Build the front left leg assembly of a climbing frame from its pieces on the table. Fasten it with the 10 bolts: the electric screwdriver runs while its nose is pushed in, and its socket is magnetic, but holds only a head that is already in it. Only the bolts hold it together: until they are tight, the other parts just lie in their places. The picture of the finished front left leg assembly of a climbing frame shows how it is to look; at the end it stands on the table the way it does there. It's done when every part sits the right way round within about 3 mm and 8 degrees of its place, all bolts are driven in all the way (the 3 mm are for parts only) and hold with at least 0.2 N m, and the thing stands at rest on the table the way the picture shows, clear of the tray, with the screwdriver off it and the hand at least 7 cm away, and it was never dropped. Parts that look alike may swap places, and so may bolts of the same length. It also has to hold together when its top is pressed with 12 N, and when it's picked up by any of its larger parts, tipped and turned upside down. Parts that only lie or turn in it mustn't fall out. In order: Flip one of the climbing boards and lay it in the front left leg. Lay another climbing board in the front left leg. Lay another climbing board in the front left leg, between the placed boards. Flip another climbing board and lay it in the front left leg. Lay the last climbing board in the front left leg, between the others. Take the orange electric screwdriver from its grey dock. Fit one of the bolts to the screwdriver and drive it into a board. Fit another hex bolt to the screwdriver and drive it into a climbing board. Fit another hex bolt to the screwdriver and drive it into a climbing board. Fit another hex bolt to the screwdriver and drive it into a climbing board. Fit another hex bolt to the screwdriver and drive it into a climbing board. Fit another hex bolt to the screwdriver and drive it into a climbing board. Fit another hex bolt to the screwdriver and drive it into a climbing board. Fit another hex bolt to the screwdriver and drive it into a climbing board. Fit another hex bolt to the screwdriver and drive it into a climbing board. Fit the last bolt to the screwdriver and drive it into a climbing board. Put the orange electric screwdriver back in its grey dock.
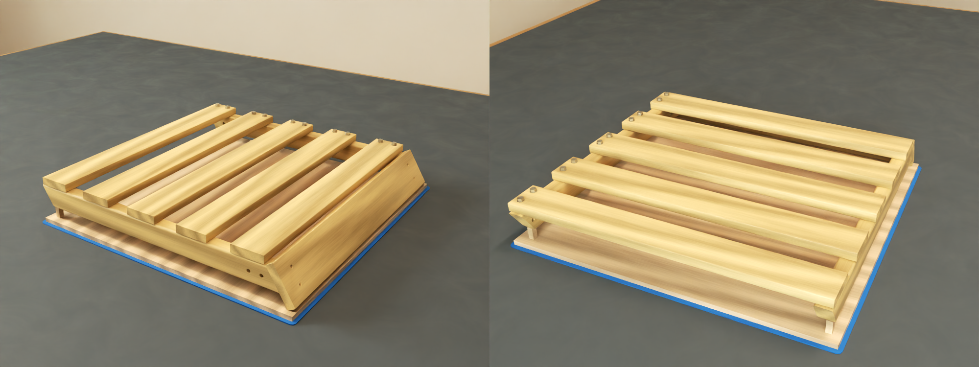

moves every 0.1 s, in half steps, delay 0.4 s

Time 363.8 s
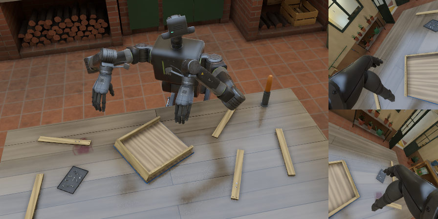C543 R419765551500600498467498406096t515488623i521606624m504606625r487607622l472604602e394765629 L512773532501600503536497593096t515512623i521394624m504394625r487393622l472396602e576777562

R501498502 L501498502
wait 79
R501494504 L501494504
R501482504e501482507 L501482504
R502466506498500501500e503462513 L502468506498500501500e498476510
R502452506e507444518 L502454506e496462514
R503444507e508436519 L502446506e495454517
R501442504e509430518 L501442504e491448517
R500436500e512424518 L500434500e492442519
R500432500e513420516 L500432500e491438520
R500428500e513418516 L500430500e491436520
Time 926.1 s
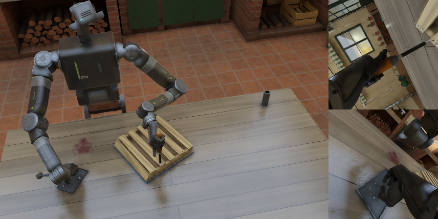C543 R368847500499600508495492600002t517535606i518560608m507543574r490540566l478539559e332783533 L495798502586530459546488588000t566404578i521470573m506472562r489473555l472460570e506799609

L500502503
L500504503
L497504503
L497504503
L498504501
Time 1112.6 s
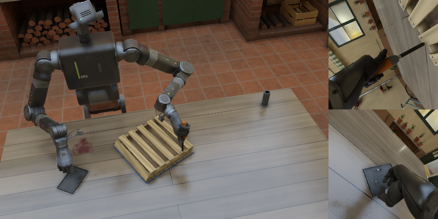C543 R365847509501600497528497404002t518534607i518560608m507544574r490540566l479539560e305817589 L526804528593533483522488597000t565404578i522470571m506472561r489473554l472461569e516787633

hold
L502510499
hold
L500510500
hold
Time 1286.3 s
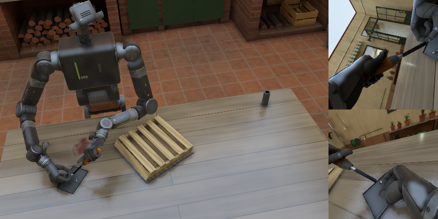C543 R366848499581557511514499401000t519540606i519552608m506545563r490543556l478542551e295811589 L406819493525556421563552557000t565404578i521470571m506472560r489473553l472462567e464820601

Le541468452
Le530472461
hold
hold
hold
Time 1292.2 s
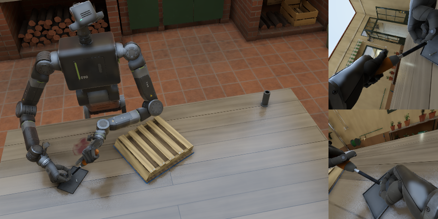C543 R366848499581557511514498401000t518540606i519552608m506545563r490543556l478542551e295811589 L403822493525556421563552557000t565404578i521470571m506472560r489473553l472462567e473814589

L501500504
L504502502
hold
L504500499
L502498499
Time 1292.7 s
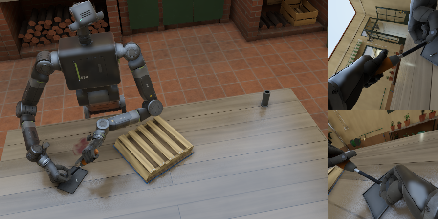C543 R366848499581557511514498401000t518540606i519552608m506545563r490543556l478542551e295811589 L403821493525556421563553557000t565404578i521470571m506472560r489473553l472462567e472814589

L499496498
hold
L498496501
L500496503
hold
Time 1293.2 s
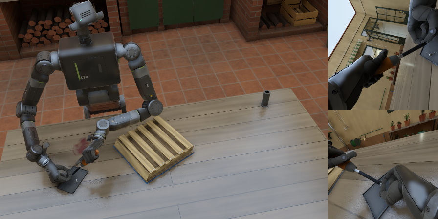C543 R366848499581557511514498401000t518540606i519552608m506545563r490543556l478542551e295811589 L403822493525556421563553557000t565404578i521470571m506472560r489473553l472462567e472814589

L503498503
Rt501504498i501496497
Rt501503499i501497498m500499501r500500501l501499502
Rm500499502r500499502
Rm500499503r500499503l501499502
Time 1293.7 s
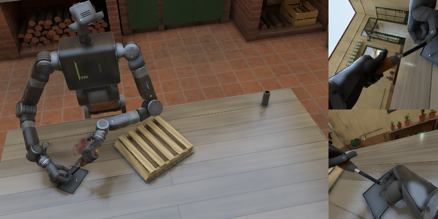C543 R366848499581557511514498401000t517540606i519552608m506545563r490543556l478542551e295811589 L403821493525556421563552557000t566404578i521470571m506472560r489473553l472462567e472814589

Rl501499502
Rm500500502
hold
hold
hold
hold
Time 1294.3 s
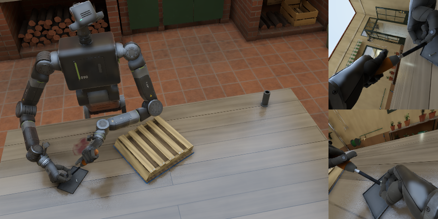C543 R366848499581557511514498401000t517540606i520552608m506544566r490542559l479541554e295811589 L403822493525556421563552557000t566404578i521470571m506472560r489473553l472462567e472814589

hold
Rr500500501
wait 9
L500498500498502501500
L497494497490510500500
L496492495483518498500
L495492497480520498500
L495492497480520498500
L493492498480520498500
L493490498480520498500
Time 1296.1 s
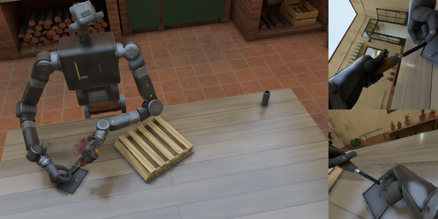C543 R366848499581557511514498401000t517540606i520552608m506544567r490542560l479540554e295811589 L402821493523554419565554554000t566404578i521470571m506472560r489473553l472462567e473814590

L493490498480522498500
L497494500487514500500
L503500500503498503500
L507504502517482505500
L507504505524476504500
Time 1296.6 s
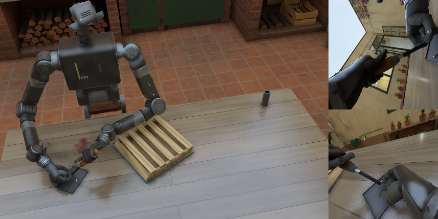C543 R366848499581557511514498401000t517540606i520552608m506544567r490542560l479540554e295811589 L400819491509537408574559531000t566404579i521470571m506472560r489473553l472462567e477813591

L508506507525474506500
L508506507525474506500
L508506507525474506500
L506506508525474506500
Rt501503499 L506506508525474506500
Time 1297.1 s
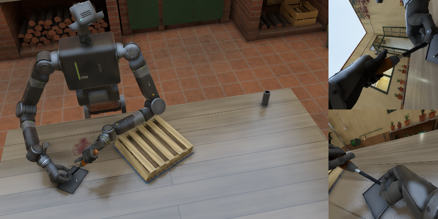C543 R366848499581557511514498401000t517540606i520553608m506544567r490542560l479540554e295811589 L400819491511541409573559535000t566404578i521470571m506472560r489473553l472462567e475814592

L506504508525476506500
L506504511525476506500
L506504511525474506500
L504504512527474504500
L503504510525474503500
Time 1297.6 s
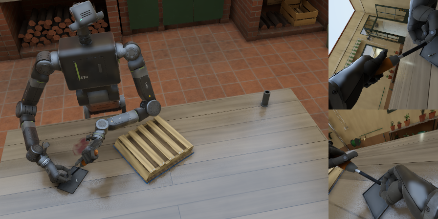C543 R366848499581557511514498401000t517541606i520553608m506544567r490542560l479540554e295811589 L403822493528559424560551562000t566404579i521470571m506472560r489473553l472462567e468816591

L503504510524474504500
Rt501503498 L503502510525474506500
Ri500496497r500500499 L503500510522478505500
Rt501504498i500495497m500500499r500500498l500500499
Rt501505497i501495497m500500498l500501498 L501498504504496502500
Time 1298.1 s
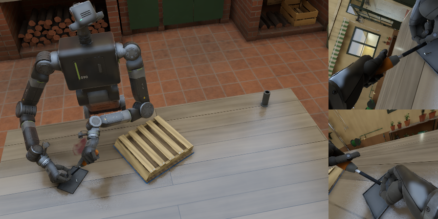C543 R366848499581557511514498401000t518540606i520553608m506544567r490542560l479540554e295811589 L405825496540574446543537582000t566404578i521470571m506472560r489473553l472462567e458817589

Rm500500497r500501498
Rr499501498
Rm500501498l500501499
hold
hold
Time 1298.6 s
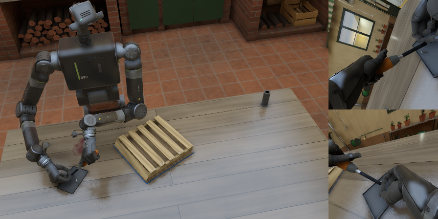C543 R366848499581557511514498401000t518540606i519553608m506544566r490542558l479541553e295811589 L406827499544582463530526592000t566404578i521470571m506472560r489473553l472462567e450817588

hold
hold
hold
Rr500501499
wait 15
L503496500
hold
Rt501503498i500496498
Rt500501500i500499500 L504494502
Rt500499500i500501500 L507490502
Rt499498500i500502500 L515484503
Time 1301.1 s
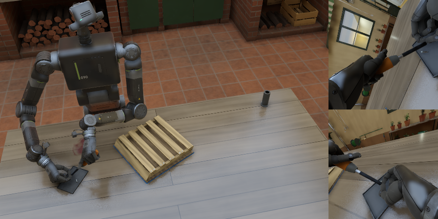C543 R366848499581557511514498401000t518540606i520552608m506545563r490544556l478542551e295811589 L406827499544582463530526592000t566404578i521470571m506472560r489473553l472462567e450817588

Rt500497500i500503500 L529474507500498500500
Rt500497500i500504500m500500501r500500501 L547460514502496496500
Rt500497500i499505500m500499505r500500503l500500503 L563450518505496491500
Rm500500506r500498506l501498505 L578442524507492487500
Rt499498500m500500506r501496505l501496504 L589436528509490483500
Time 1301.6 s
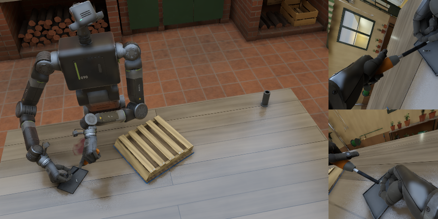C543 R366848499581557511514498401000t518539606i519554608m506545563r490544556l478542551e295811589 L408825499544582463530526592000t566404578i521470571m506472560r489473553l472462567e450817588

R503498500500500503500m500500505r500498505l501498504 L592436532509488480500e542486485
R503496500503502510500m500499504r500499503l500499504 L595440529509488480500
R506494501504508525500m500499504 L599450521508488481500
R510494502506512539500m500500502r500500502 L601460511508490481500
R512494503505516547500m500500501 L598470501509490483500
